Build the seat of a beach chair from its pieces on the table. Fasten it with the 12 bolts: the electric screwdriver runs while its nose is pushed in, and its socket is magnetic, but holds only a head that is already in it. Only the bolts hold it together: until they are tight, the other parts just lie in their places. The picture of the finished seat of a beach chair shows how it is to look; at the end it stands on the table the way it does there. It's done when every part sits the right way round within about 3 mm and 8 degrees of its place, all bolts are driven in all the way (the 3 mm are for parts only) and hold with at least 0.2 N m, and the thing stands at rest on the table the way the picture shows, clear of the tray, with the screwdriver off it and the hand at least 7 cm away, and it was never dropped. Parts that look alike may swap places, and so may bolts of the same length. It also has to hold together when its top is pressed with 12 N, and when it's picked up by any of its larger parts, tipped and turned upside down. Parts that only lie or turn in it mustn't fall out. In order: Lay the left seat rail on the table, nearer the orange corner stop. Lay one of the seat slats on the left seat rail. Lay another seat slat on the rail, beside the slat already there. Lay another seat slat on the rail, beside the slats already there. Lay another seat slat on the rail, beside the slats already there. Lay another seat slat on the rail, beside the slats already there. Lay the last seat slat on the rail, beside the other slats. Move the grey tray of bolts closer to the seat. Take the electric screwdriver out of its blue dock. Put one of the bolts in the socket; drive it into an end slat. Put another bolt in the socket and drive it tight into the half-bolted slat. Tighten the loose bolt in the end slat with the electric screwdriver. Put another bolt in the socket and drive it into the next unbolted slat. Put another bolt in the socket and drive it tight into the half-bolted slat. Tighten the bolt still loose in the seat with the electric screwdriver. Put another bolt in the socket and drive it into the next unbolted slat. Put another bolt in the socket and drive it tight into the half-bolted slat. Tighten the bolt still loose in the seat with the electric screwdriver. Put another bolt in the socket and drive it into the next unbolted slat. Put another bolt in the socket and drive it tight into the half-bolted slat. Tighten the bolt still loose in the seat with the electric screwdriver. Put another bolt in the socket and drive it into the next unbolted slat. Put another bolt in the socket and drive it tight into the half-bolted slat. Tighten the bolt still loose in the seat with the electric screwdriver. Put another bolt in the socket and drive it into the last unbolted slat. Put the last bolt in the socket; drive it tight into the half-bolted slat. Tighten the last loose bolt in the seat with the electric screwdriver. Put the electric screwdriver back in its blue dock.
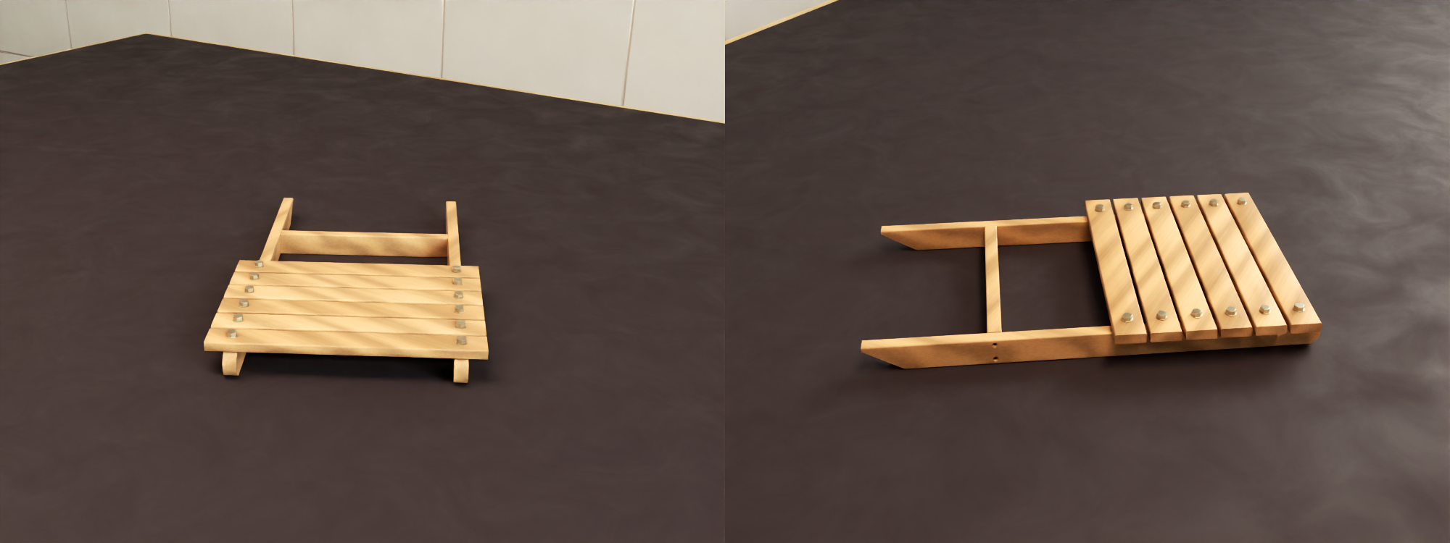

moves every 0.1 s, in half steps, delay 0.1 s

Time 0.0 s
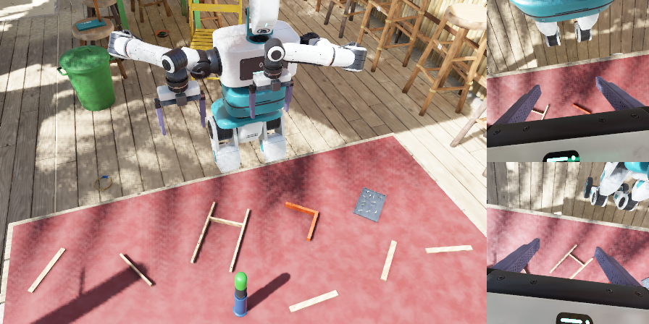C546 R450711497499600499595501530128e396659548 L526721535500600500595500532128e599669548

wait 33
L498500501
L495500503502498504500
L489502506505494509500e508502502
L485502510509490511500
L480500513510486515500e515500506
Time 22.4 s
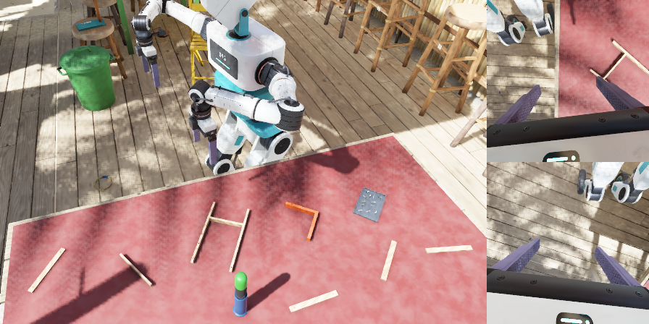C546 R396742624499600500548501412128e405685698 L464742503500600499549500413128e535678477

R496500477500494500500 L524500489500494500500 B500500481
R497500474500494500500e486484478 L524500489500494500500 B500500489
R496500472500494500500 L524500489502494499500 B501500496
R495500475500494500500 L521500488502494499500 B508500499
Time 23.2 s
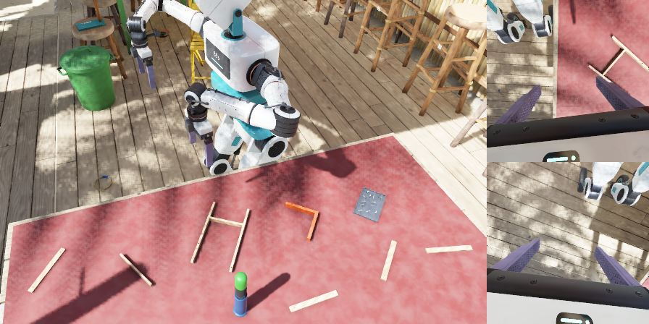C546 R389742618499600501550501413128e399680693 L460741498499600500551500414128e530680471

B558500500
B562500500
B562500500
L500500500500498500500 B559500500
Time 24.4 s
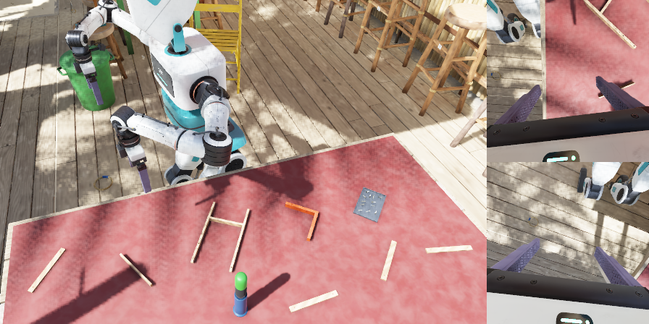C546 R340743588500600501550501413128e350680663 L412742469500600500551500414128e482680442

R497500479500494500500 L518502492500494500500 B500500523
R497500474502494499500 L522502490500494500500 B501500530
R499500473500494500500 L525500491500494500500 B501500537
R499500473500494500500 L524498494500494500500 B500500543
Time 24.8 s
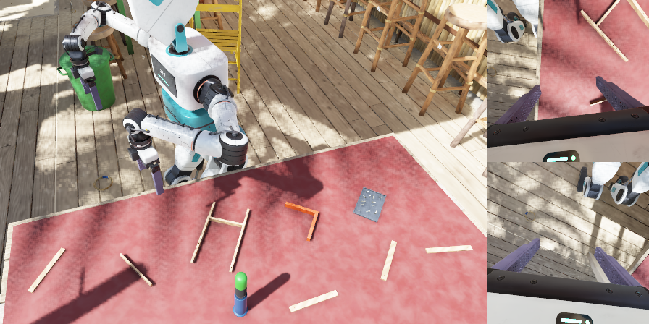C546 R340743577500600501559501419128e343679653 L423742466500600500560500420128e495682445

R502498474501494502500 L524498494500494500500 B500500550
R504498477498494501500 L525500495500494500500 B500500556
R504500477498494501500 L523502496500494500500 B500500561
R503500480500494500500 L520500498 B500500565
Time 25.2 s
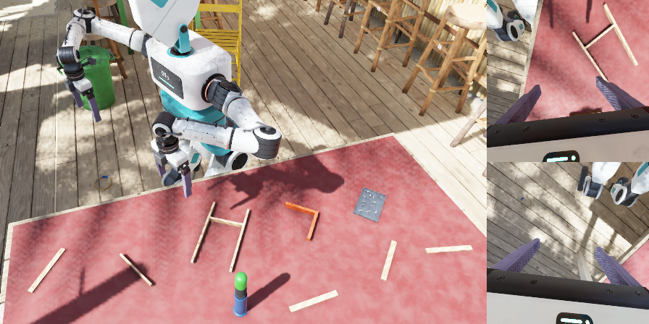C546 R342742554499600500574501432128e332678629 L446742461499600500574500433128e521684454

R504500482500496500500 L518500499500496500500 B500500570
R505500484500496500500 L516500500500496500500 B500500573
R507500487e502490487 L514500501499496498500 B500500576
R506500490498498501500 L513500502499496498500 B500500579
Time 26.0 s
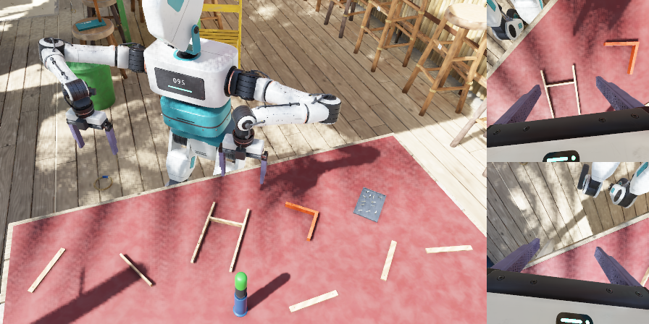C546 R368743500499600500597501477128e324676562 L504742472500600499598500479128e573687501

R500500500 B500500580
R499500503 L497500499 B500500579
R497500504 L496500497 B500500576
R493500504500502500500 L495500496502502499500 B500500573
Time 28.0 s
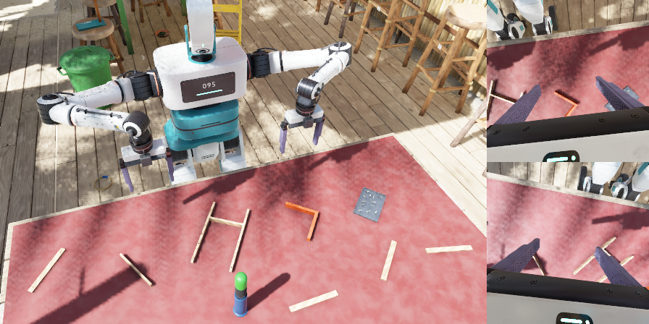C546 R424742459500600499594500533128e352681483 L555741506500600500594500534128e595680570

R497498504
L498496505
hold
hold
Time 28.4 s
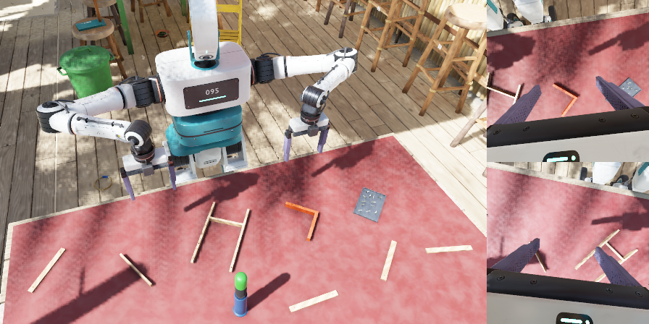C546 R426743452500600499594501533128e354681477 L557742499500600500594500533128e597680563

hold
hold
hold
hold
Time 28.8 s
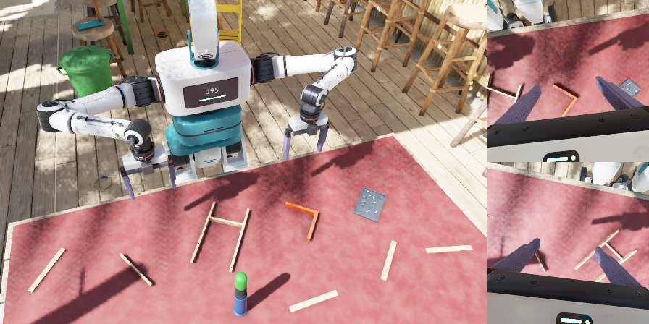C546 R426742453500600499594500533128e354681477 L557742500500600499594500533128e597680563

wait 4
L496502497500498500497
L484506493500494500507
L468512483500488500490
L450520471500482500491
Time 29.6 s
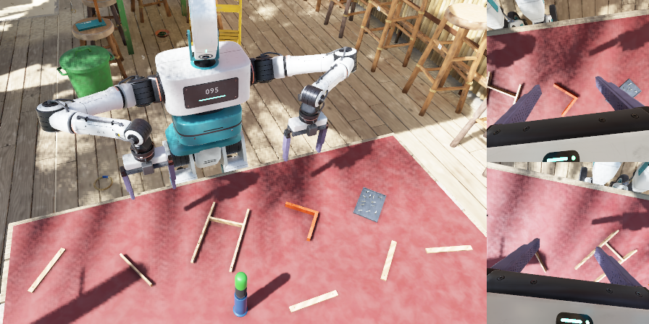C546 R426742453500600499594501533128e354681477 L556742499500600499594500535125e597680562

L434526463500476500481
L427530458500472500500
L423534456498470501480e465486419
L423534456498470501500
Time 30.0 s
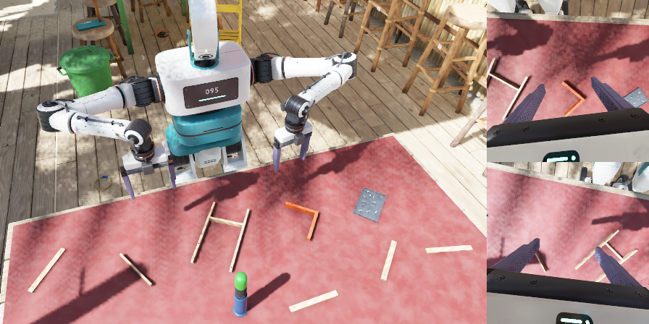C546 R426742453500600499594501533128e354681477 L542748491501600500586499551106e593678546

L421532457498470501490
L421532457498470501500
L421532457498470501490
L420534455498470501500e441504430
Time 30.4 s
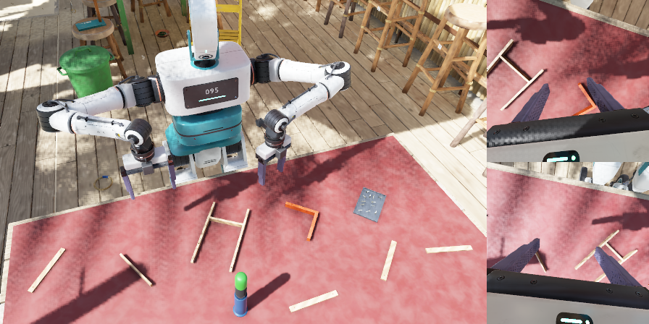C546 R426742453500600499594501533128e354681477 L525755481501600500572499570087e582676528

L421534457498470501491
L422534458498468501500
L422532458499468503490
L424532457498470501500
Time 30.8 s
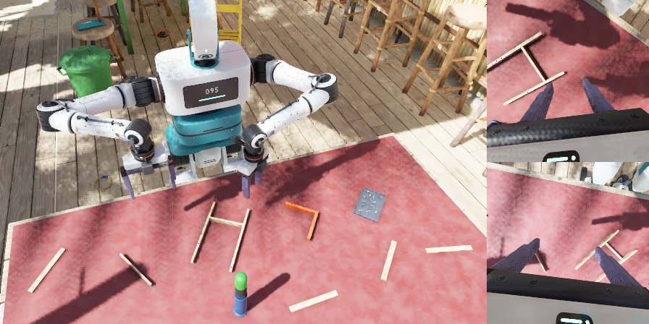C546 R426742453500600499594501533128e354681477 L508763471501600500553499585068e568679512

L426534456498472501491e426518456
L428532457498472501500
L439526463498476501497
L456518474498484501500
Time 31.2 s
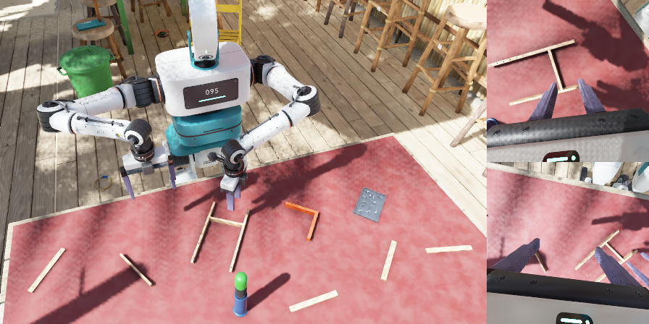C546 R426743453500600499594501533128e354682477 L491770461501600501532499595049e552684501

L473510485498490501500
L489504492
L498500496498498501500
hold
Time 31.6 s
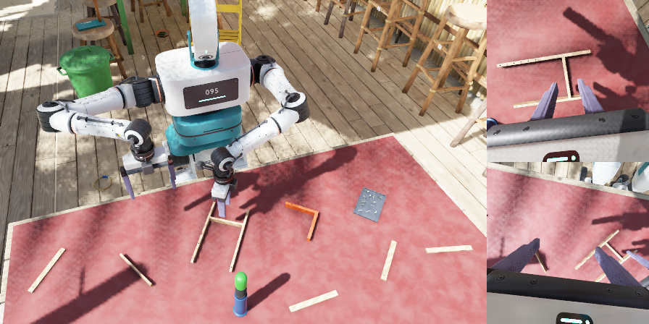C546 R426742453500600499594501533128e354681477 L485773457501600501524499597046e544686498

hold
hold
hold
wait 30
L500506500
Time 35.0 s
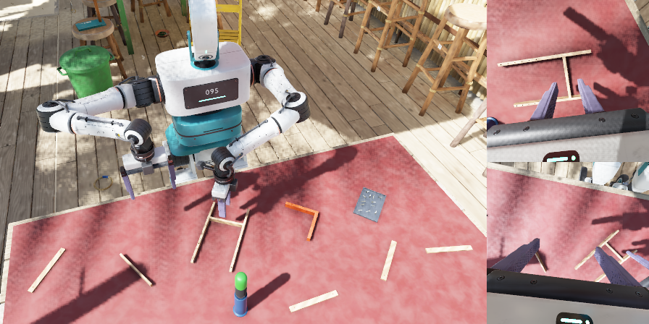C546 R426742453500600499594500533128e354682477 L485773457500600500524500597046e545686498

L502516499
L504532498
L504548498498502501500
L503554496e495524496
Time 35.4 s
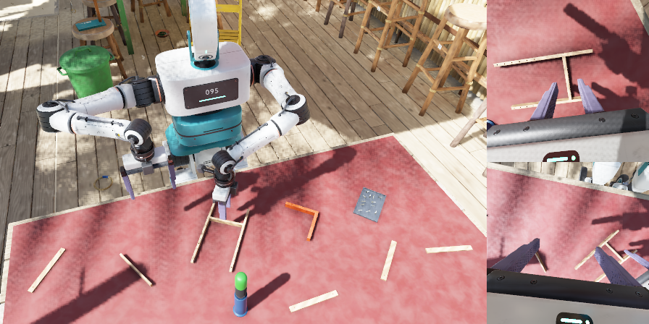C546 R426742453500600499594500533128e354682477 L485778457500600500524500597046e545689498

L503550496
L501538497
L502526499
L502512499
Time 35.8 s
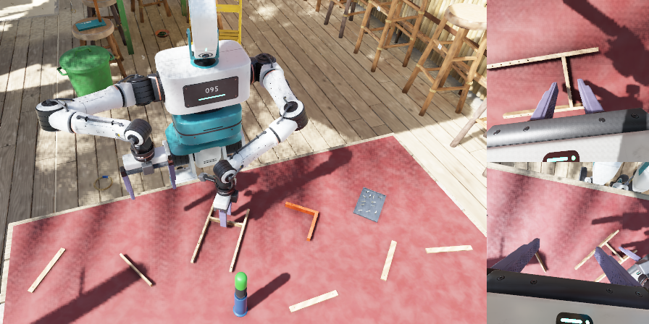C546 R426743453500600499594500533128e354680477 L486788456500600500524500597046e544694497

L500504500
hold
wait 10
L500502500
L500506500
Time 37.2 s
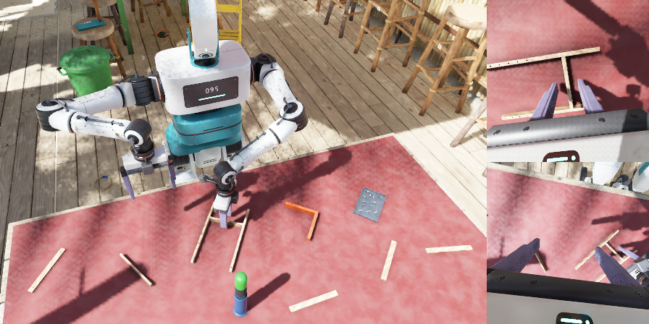C546 R426742453500600499594500533128e354680477 L486789456500600499524501597046e544695497

L500510500
L500512500
L500512500
L500508500
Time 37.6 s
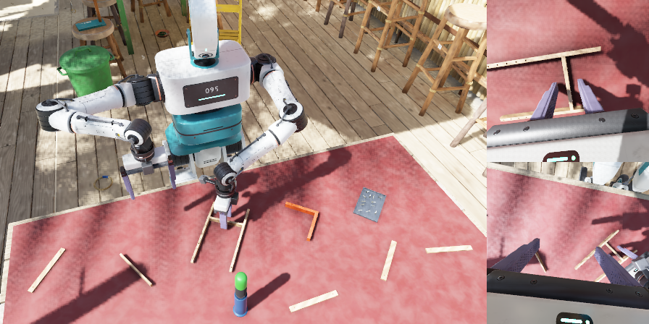C546 R426742453500600499594500533128e354680477 L486790456500600499524501597046e543696497

L500504500500500500460
L500500500500500500460
L500500500500500500460
L500500500500500500468
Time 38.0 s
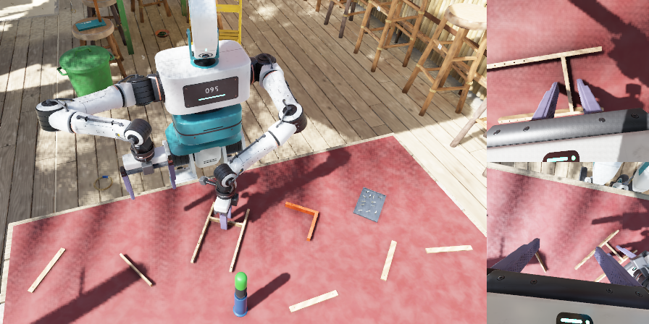C546 R426742453500600499594500533128e354680477 L486792456500600499524501597031e543697497

hold
hold
L500496500
L500488500
L499474498
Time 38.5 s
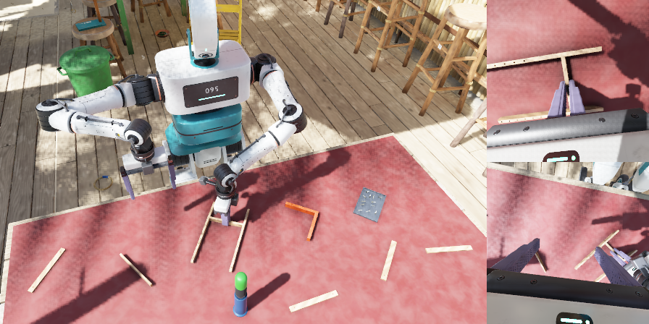C546 R426743453500600499594500533128e354680477 L486791456500600500524500597008e543697497

L500460500
L504456500500502500500
L512458500500508500500
L521468500500516500500
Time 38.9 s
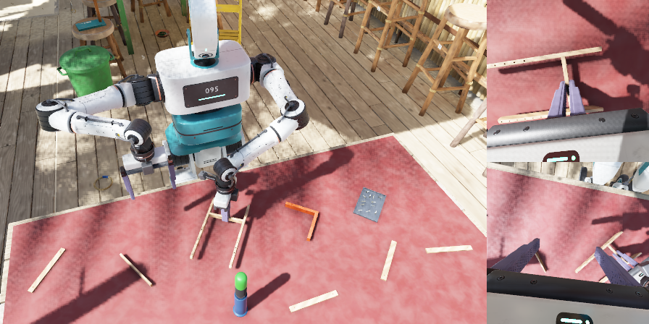C546 R426742453500600499594500533128e354680477 L486784456500600499525501597008e545693498

L532482501500526500500
L540494503502534499500e529490511
L548500503502538499500
L549500503499538498500
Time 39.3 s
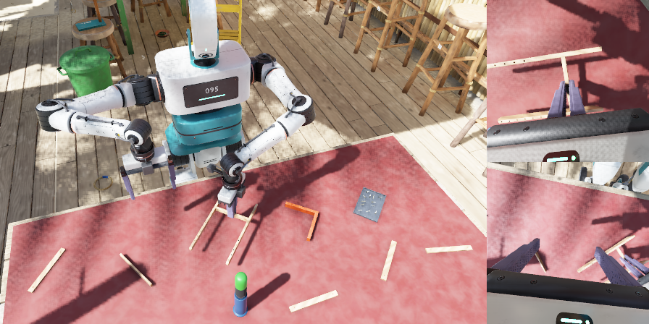C546 R426743453500600499594500533128e354681477 L492779457500600500543500590008e551690500

L550502504499538498500
L549502503500538500500
L549502503502538499500
L551502502502538499500
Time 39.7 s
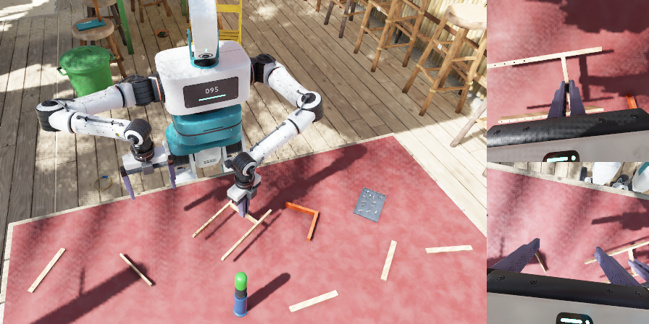C546 R426742453500600499594500533128e354681477 L503779458500600499567501574008e559690504

L549502503500538500500e531494519
L549502503500538500500
L549502503499538498500
L540508503500534500500
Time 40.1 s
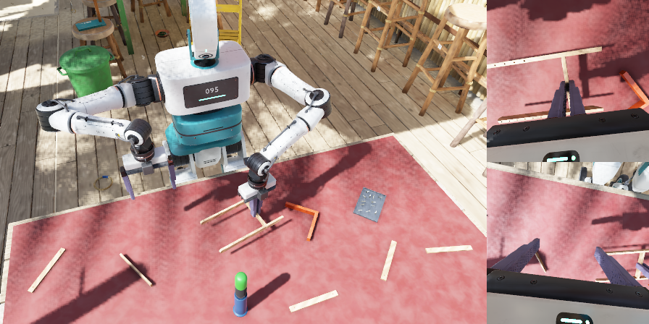C546 R426743453500600499594500533128e354681477 L514780459500600499586500551008e566689508

L530516501500524500500
L521526500499514498500
L509532500499508498500
L502532499
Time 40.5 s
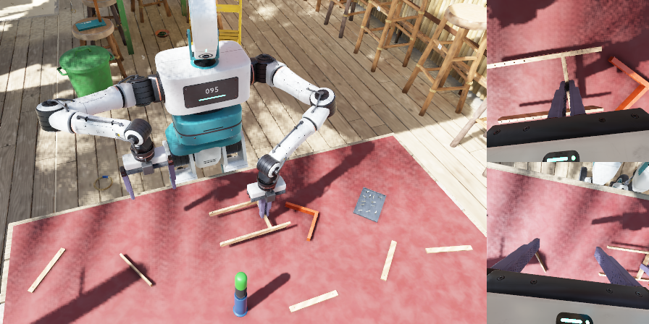C546 R426742453500600499594500533128e354681477 L522783459500600499594500533008e570692511

L500524500
L500514500
hold
L500500500501500502500
